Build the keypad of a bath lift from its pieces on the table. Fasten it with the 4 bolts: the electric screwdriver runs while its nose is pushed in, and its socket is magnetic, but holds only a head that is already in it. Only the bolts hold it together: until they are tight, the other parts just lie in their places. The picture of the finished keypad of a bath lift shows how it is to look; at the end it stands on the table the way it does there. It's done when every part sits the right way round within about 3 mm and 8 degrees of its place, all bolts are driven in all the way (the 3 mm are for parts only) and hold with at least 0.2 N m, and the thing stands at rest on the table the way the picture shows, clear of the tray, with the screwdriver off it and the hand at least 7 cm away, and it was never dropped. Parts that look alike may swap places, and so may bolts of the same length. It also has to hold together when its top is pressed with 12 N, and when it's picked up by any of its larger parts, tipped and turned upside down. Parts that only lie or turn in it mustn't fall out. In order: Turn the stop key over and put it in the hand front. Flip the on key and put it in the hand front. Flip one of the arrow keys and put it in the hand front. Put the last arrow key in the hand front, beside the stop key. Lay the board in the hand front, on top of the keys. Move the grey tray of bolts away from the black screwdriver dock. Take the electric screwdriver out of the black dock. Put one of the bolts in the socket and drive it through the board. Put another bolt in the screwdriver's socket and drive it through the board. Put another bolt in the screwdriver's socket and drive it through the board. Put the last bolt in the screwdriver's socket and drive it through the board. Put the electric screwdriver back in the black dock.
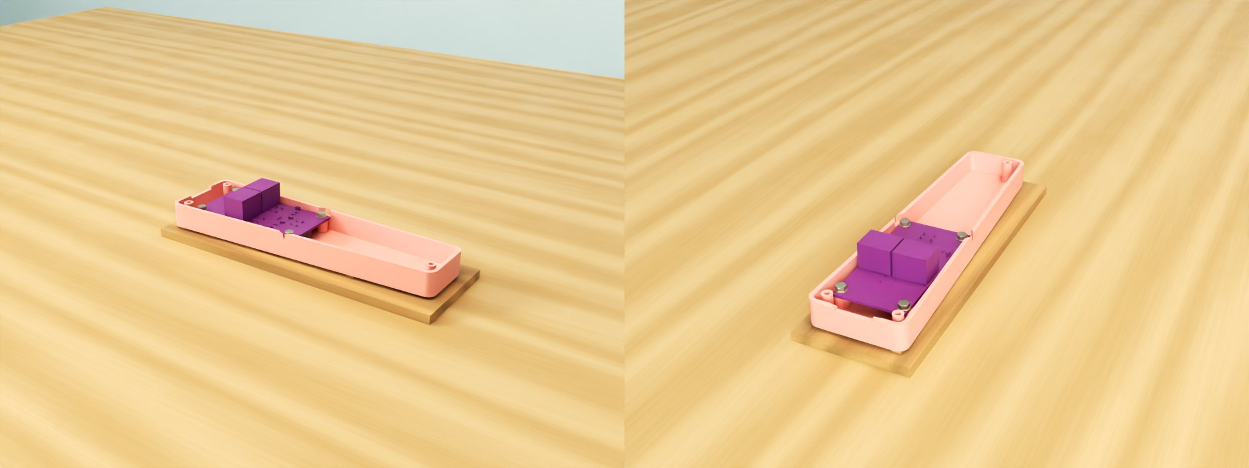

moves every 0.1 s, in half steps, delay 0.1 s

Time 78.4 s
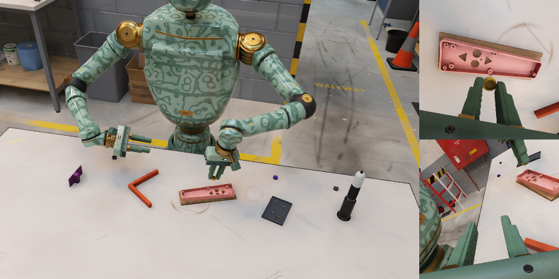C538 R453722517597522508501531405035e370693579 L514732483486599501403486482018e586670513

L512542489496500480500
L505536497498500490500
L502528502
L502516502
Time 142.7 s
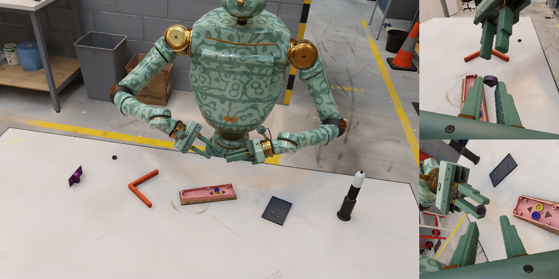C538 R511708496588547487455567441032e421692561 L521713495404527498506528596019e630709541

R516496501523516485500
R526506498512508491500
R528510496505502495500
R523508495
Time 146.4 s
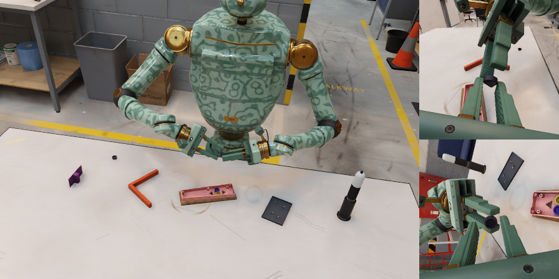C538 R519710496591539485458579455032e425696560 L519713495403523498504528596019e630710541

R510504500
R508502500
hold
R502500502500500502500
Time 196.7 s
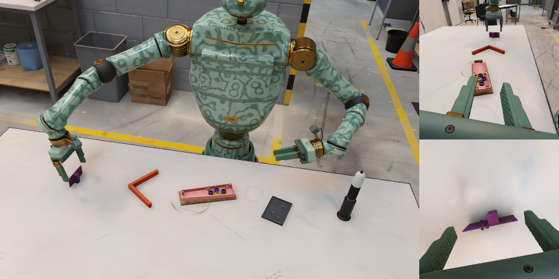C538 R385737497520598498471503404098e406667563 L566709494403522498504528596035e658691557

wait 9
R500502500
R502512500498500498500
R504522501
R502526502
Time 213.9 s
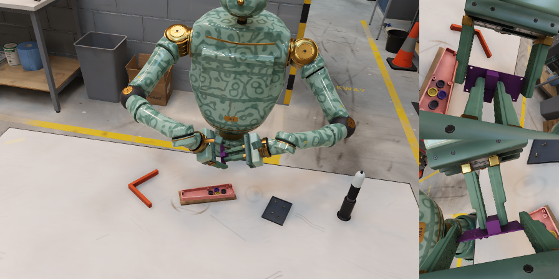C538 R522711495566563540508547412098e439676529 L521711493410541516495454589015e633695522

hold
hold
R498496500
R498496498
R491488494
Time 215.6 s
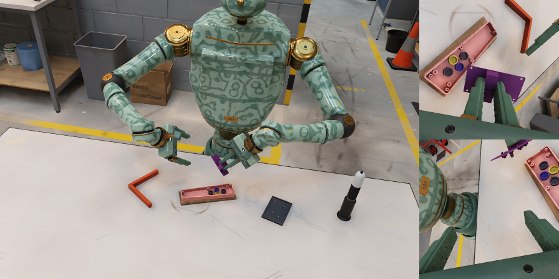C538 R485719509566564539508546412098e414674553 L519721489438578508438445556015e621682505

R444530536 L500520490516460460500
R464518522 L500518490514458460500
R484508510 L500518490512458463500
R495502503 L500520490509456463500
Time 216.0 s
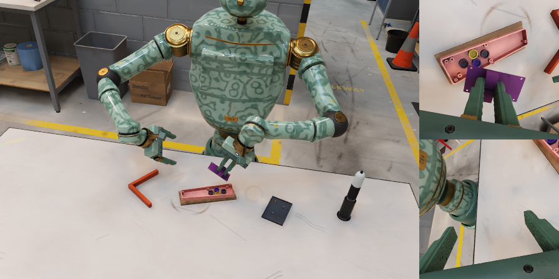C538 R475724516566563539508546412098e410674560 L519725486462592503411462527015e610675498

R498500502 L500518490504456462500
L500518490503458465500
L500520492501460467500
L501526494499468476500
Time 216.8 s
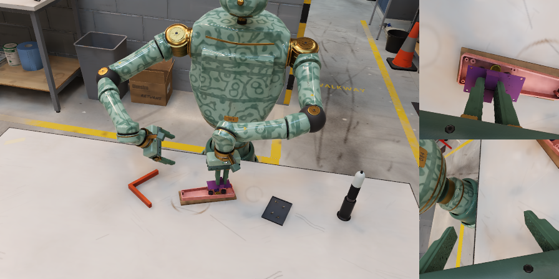C538 R474725516566564540508547412098e410674560 L519737482499600498402499482015e590670495

L500518502
L500508502
hold
hold
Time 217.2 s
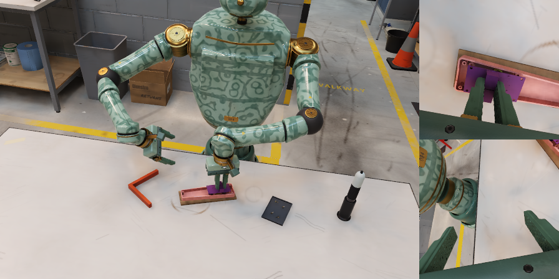C538 R474725516566564540508547412098e410674560 L519741483499600497402499482015e590672496

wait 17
L500500502
L500504502
L500508502
L502508500
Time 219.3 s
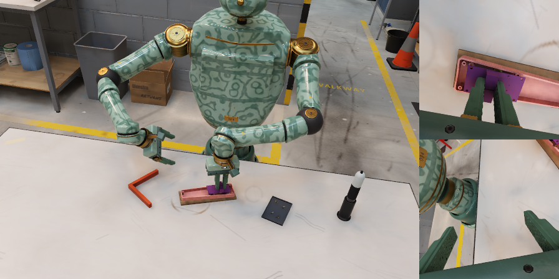C538 R474725516566564540508547412098e410674560 L519741483499600497402499482015e590672496

L502506498
hold
L498502502
hold
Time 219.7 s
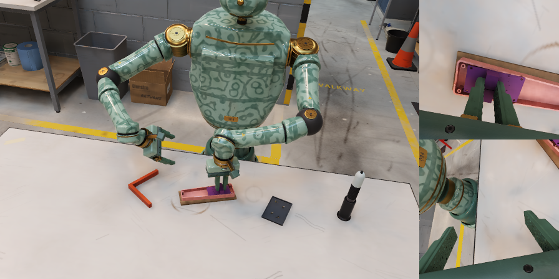C538 R474725516566564540508547412098e410674560 L520742482499600497402498482015e590673496

L499502504
L501502506
hold
L502502502
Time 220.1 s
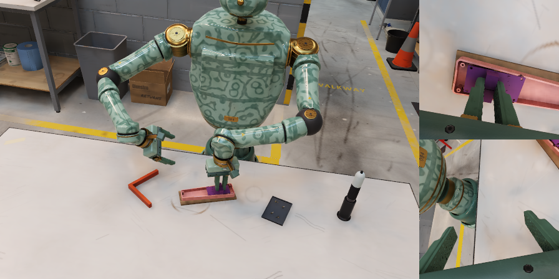C538 R474725516566564540508547412098e410674560 L520743483499600497402498482015e590673496

L502502500
L500502500
L500502500
hold
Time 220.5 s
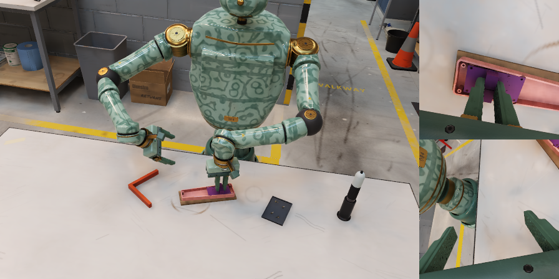C538 R474725516566564540508547412098e410674560 L520743483499600498402498482015e590674496

L500502500
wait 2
R500500500 L502502500
hold
L502502502
L500502502
hold
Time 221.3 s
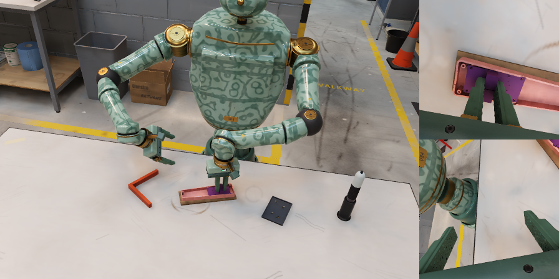C538 R474725516566564540508547412098e410674560 L520744483499600498402499482015e590674496

hold
hold
L500502500
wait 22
L500502500500500500515
L500502500500500500509
hold
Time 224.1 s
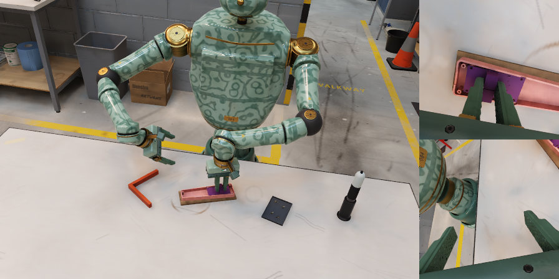C538 R474725516566564540508547412098e410674560 L520744483499600498402499482028e590674497

hold
hold
L500494500
L500484500
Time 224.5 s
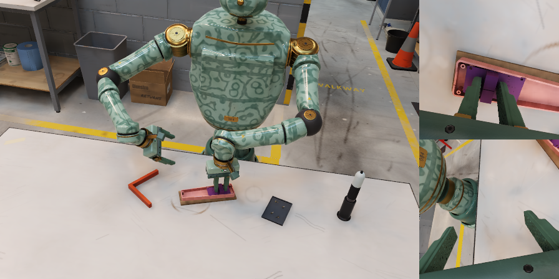C538 R474725516566564540508547412098e410674560 L520744483499600498402499482024e590674496

L500466500
L500456500
L500456500
L500468502
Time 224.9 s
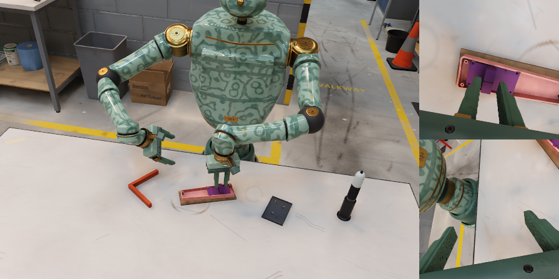C538 R474725516566564540508547412098e410674560 L520736483499600497402498482024e591669495

L500482502
L500494500
hold
hold
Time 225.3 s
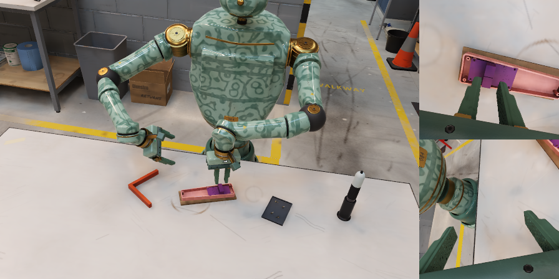C538 R474725516566564540508547412098e410674560 L520734483499600498402499482024e591668494

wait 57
R494500501500500502500 L506498499500502500524
R480500504497500505500 L520496496500506500500
R460500506494500509500 L538492488500514500531
R437502510491500514500 L559488481500524500500
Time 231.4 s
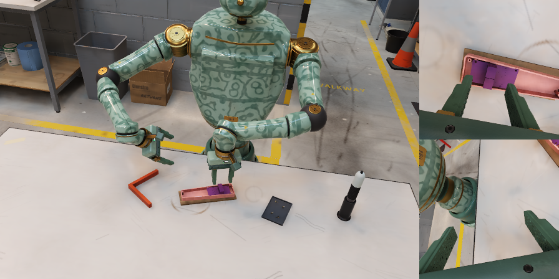C538 R471725516565566539507546411098e409672562 L522733482499600498401499485062e595667494

R416502510490500519500 L578490471500530500521
R404504512489500523500 L593494466500534500500
R403504515489500523500 L600498462502536500500
R417502514490500519500 L598502463502538500500
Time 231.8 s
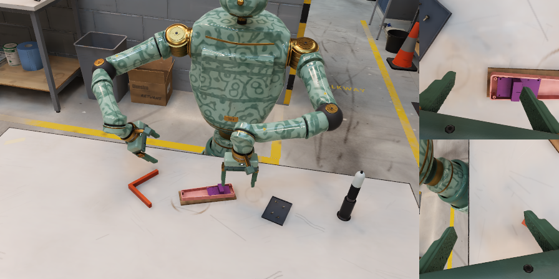C538 R453726518555577533500539408098e404666570 L539732475498600498400498508094e612667496

R437502511491500516500 L596508461502538500500
R461500508 L596514463500538498500
R482500504497498505500 L589522467500534498500
R492500502 L577530475500528498500
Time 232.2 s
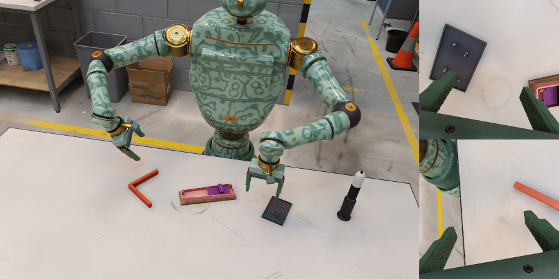C538 R441726520547583529497534406098e402663575 L560734468498600499407498535094e626668501

L555534482500520500500
R500498502 L531540493500512500500
L514540499500506498500
L504530501
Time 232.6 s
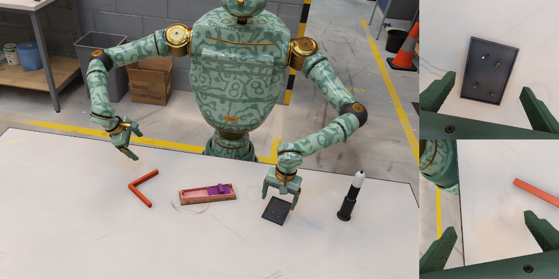C538 R441726520546584529498533406098e402663575 L570742465498600500412498547094e630672504

L502516502
hold
hold
L500500500
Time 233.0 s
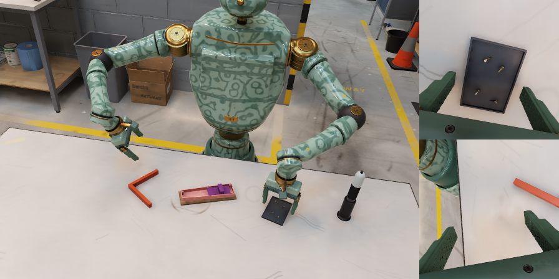C538 R441726520547584529498534406098e402663575 L570745465499600500412499548094e629673504

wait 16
L498506500
L498514500500500502500
L498516502
L500512502
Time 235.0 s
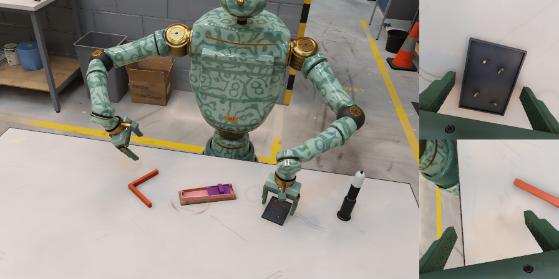C538 R441726520547584529498534406098e402663575 L570747465498600500412498548094e629674505

L498510500
L500508500
L500506500
L502504502
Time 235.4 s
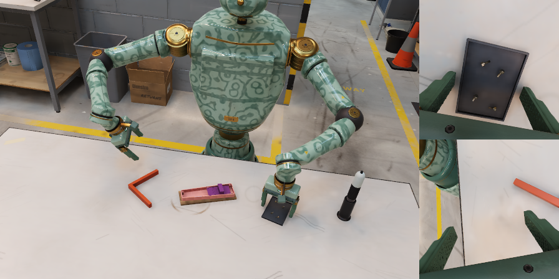C538 R441726520547584529498534406098e402663575 L570749465498600500412498548094e628675505

L500504502
hold
hold
L500502500500500500496
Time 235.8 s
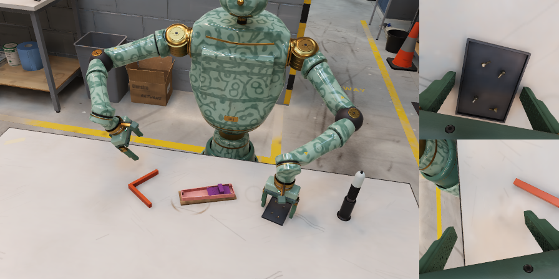C538 R441726520547584529498534406098e402663575 L570750465498600500412499548094e628675505

hold
L500500500500500500496
hold
L500500500500500500496
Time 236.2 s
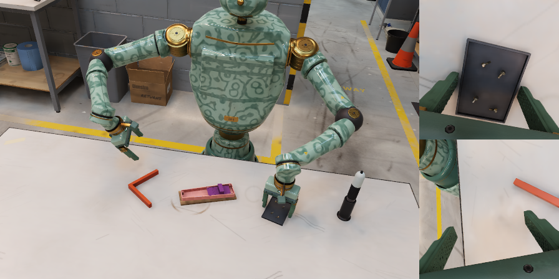C538 R441726520547584529498534406098e402663575 L570750465498600500412499548086e628675505

hold
L500500500500500500496
hold
L500500502500500500496
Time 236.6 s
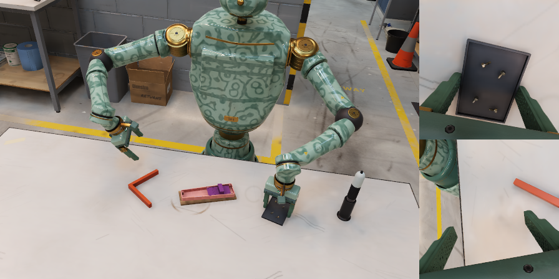C538 R441726520547584529498534406098e402663575 L570750465498600500412499548078e628675505

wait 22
L500498502
L500496502
L500488502
L498476502
L496460501498502500500
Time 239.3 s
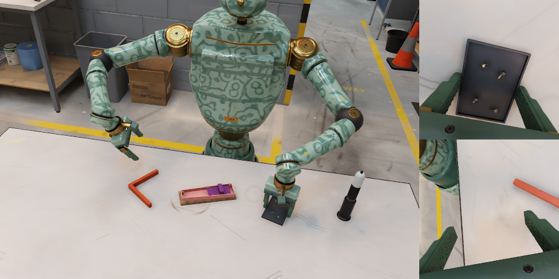C538 R441726520547584529498534406098e402663575 L570749465499600500412499548078e629675505

L493448504498504500500
L484446510500508500500
L473452518500514500500
L459462527500522500500
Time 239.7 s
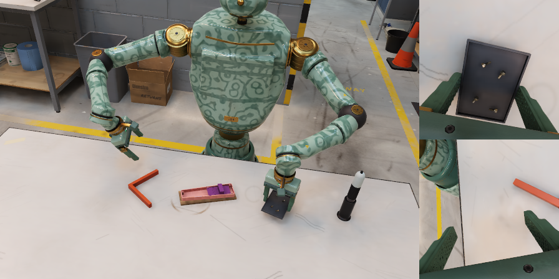C538 R441726520547584529498534406098e402663575 L568740466499600500414499552078e629671503

L446472534500528500500
L433482541500534502500
L426488547500540502500
L425492551500542500500
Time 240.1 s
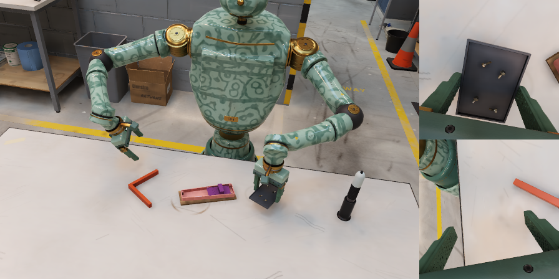C538 R441726520546584529498534406098e402663575 L556737474498600500428498569078e622671500

L425490551500540500500
L427490552500540500500
L427492550500542502500
L429492550500542502500
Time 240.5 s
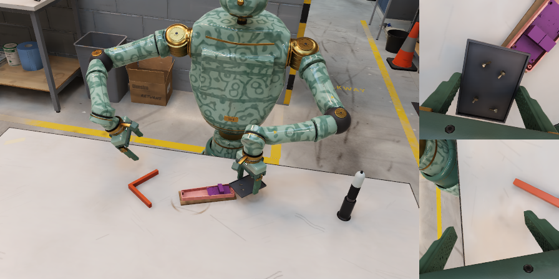C538 R441726520546584529498534406098e402663575 L540736485499600501453499588078e610673497

L428494548500542500500e434516498
L427492550500542500500
L425494551500540502500
L427494552498540502500
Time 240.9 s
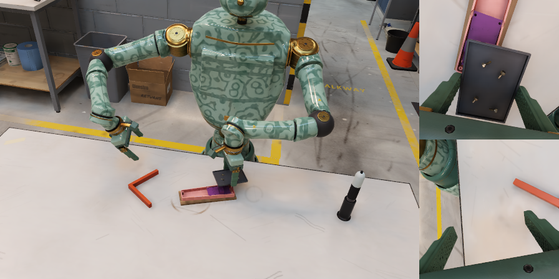C538 R441726520546584529498534406098e402663575 L524736495499600502482498598078e595676497

L427496552498542500500
L429494552500542500500
L427494550500540500500
L428492548500540500500
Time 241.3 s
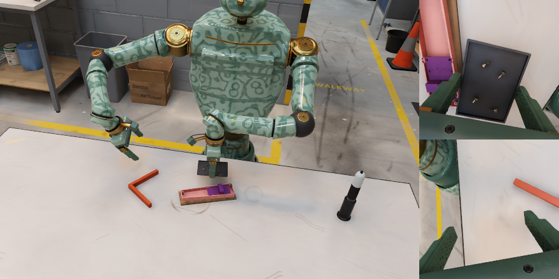C538 R441726520546584529498534406098e402663575 L509736506499600502513498599078e579677500

L428492548500540502500
L428494548500542502500
L430494548500540502500
L434496547500536500500
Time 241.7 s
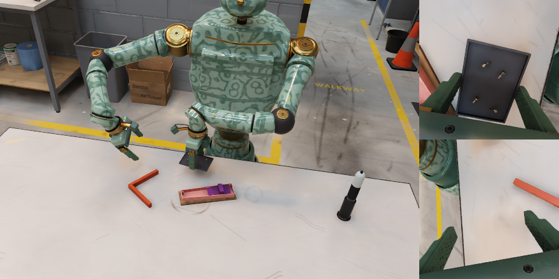C538 R441726520546584529498534406098e402663575 L494736516500600502543498590078e563678506

L445500540498532500500
L458508534498526502500
L471516525500518502500
L483522514500510500500
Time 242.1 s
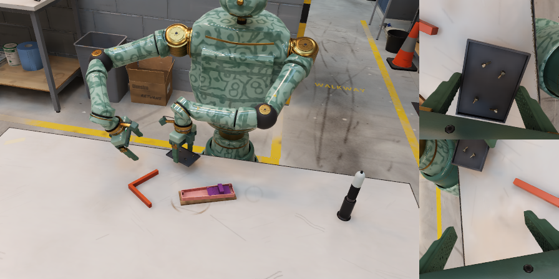C538 R441726520547584529498534406098e402663575 L483738524500600502562499579078e553679513

L493526508
L500524500
L502518500
L502512500
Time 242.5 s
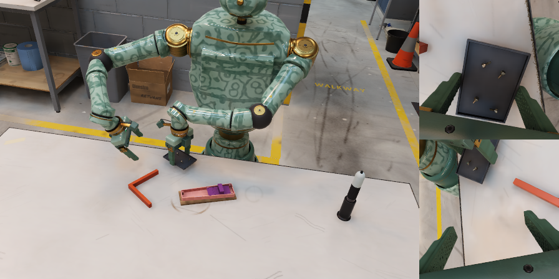C538 R441726520547584529498534406098e402663575 L481745525500600501564499577078e552682516

L502506502
hold
hold
hold
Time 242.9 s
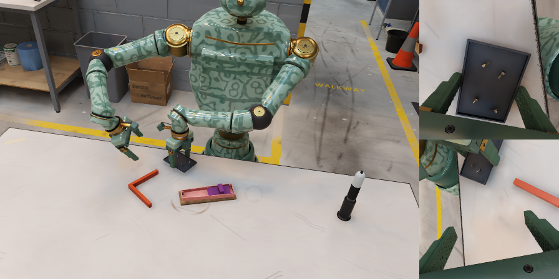C538 R441726520547584529498534406098e402663575 L481747525500600501564499577078e553683516

hold
hold
L500494502
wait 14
L500496500
L500502502
L500506502
L500504502
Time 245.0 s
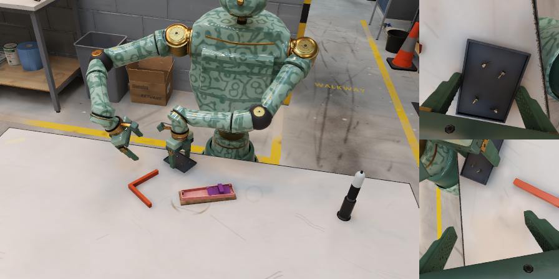C538 R441726520547584529498534406098e402663575 L481748525500600502564499577078e552684517

L500502500
hold
L500498502
L500498502
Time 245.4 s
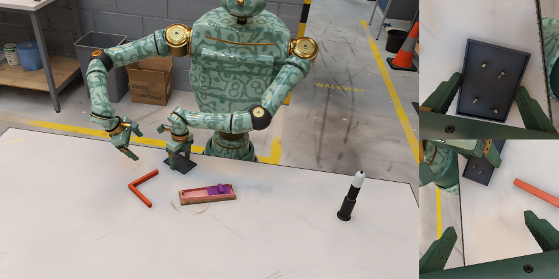C538 R441726520547584529498534406098e402663575 L481750525500600501564499577078e552684517

L500498502
hold
L500494500
hold
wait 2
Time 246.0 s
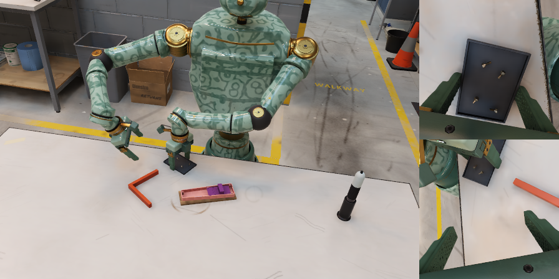C538 R441726520547584529498534406098e402663575 L481750525500600501564499577078e552685517

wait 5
L500498502500500500514
L500498502500500500513
L502500502
hold
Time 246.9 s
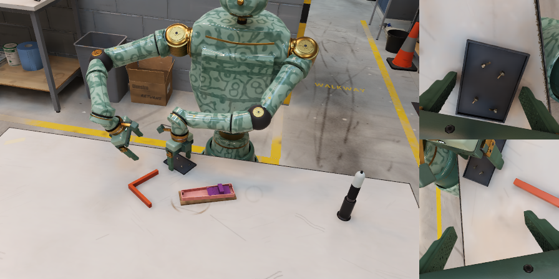C538 R441726520547584529498534406098e402663575 L481750526500600502564499577091e552684517

hold
L502496500
L502490500
L500474500
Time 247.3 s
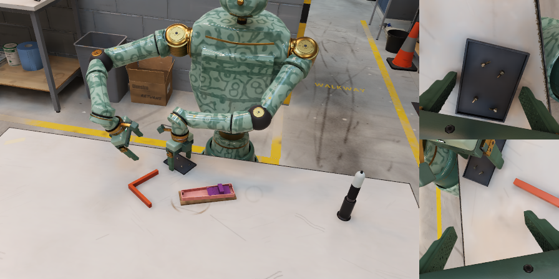C538 R441726520547584529498534406098e402663575 L481749525500600502564499577091e552684517

L500456500
L500444500
L502442502
L502458502
